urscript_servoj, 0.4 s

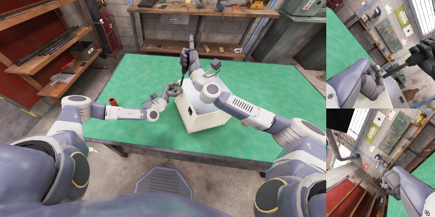R joints 39 70 -89 102 144 30 11, 585 17 1140, 35 92 16, 92 -37 14, 0, tips 65 95 80, 22 35 63, 6 31 58, -11 28 52, -28 41 70. L joints 32 65 -117 90 -59 -49 -138, 567 -39 952, 38 -92 10, -92 -38 0, 0, tips 18 -40 106, 20 -53 108, 7 -45 66, -10 -42 58, -21 -41 53. Torso joints 530. Base. Camera 106 9 1381, 57 7 -82, 13 -99 0
servoj([0.6823, 1.2137, -1.5577, 1.7803, 2.5085, 0.5306, 0.1869]) # right
rq_move(255) # right
set_thumb([0.065, 0.095, 0.080]) # right
set_index([0.022, 0.035, 0.063]) # right
set_middle([0.006, 0.031, 0.058]) # right
set_ring([-0.011, 0.028, 0.052]) # right
set_little([-0.028, 0.041, 0.070]) # right
servoj([0.5633, 1.1353, -2.0451, 1.5752, -1.0367, -0.8491, -2.4025]) # left
rq_move(255) # left
set_thumb([0.018, -0.040, 0.106]) # left
set_index([0.020, -0.053, 0.108]) # left
set_middle([0.007, -0.045, 0.066]) # left
set_ring([-0.010, -0.042, 0.058]) # left
set_little([-0.021, -0.041, 0.053]) # left
set_torso([0.530])
set_base([0.000, 0.000, 0.0000])

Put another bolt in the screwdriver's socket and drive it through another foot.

servoj([0.6846, 1.2056, -1.5611, 1.7801, 2.5000, 0.5286, 0.1864]) # right
set_thumb([0.065, 0.096, 0.079]) # right
set_index([0.022, 0.036, 0.061]) # right
set_middle([0.006, 0.033, 0.058]) # right
set_ring([-0.011, 0.029, 0.051]) # right
set_little([-0.028, 0.041, 0.068]) # right
servoj([0.5609, 1.1346, -2.0435, 1.5744, -1.0348, -0.8497, -2.4048]) # left
set_thumb([0.019, -0.043, 0.106]) # left
set_index([0.020, -0.049, 0.105]) # left
set_middle([0.007, -0.045, 0.065]) # left
set_base([0.000, 0.000, -0.0001])
